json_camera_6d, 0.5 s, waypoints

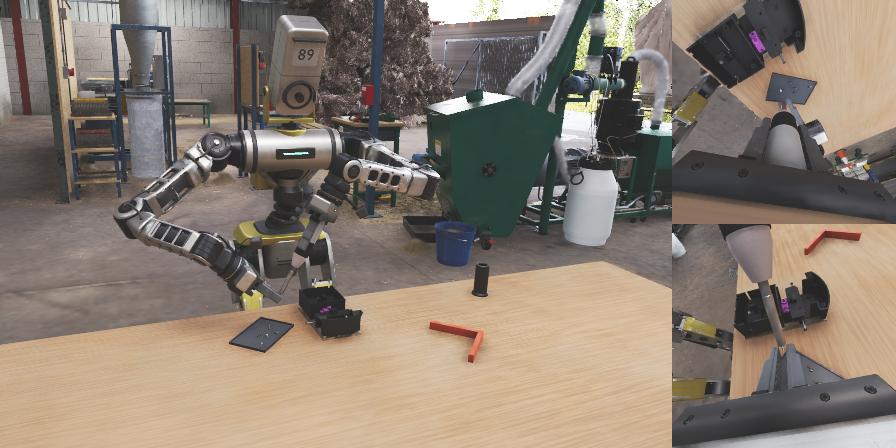R -149 175 1369, 69 56 46, 36 28 -89, 9. L -72 50 1361, -46 88 8, -26 -5 -96, 36. Base. Camera 643, 3 -96 -28
{"right": {"position": [-0.149, 0.175, 1.369], "rotation": [0.624, -0.782, 0.012, 0.362, 0.276, -0.890], "gripper": 0.009}, "left": {"position": [-0.072, 0.050, 1.361], "rotation": [0.849, 0.465, -0.252, -0.261, -0.045, -0.964], "gripper": 0.036}, "base": [0.000, 0.000, 0.000]}

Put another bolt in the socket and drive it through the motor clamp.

{"right": {"position": [-0.149, 0.175, 1.369], "rotation": [0.622, -0.783, 0.011, 0.363, 0.276, -0.890], "gripper": 0.010}, "left": {"position": [-0.059, 0.030, 1.374], "rotation": [0.916, 0.372, -0.150, -0.189, 0.070, -0.979], "gripper": 0.026}, "base": [0.000, 0.000, 0.000]}
